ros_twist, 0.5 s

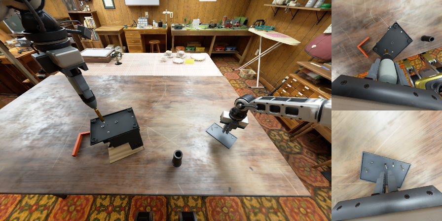R 469 -335 42, 0 1 -100, -36 -93 -1, 8. L 394 247 365, -1 1 -100, -58 -82 0, 37. Base. Head 0 46. Camera 121 0 563, 70 0 -72, 0 -100 0

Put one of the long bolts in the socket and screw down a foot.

right_twist: {linear: {x: 0.011, y: -0.005, z: -0.042}, angular: {x: 0.00, y: 0.00, z: 0.02}}
right_gripper: {position: 0.009}
left_twist: {linear: {x: 0.009, y: -0.007, z: -0.036}, angular: {x: 0.00, y: 0.00, z: 0.00}}
left_gripper: {position: 0.027}
cmd_vel: {linear: {x: 0.000, y: 0.000}, angular: {z: 0.000}}
head: {pan: 0.00, tilt: 0.00}
